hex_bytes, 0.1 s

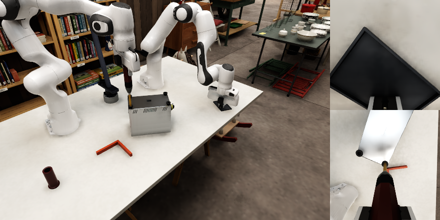R -171 452 941, 0 100 0, 55 1 -83, 34. L 378 831 1215, 3 100 4, 85 0 -53, 6. Camera 847, 0 58 81, 100 0 0

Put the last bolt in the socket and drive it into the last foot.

800800800800800800B4682080E7FB800800800EC8
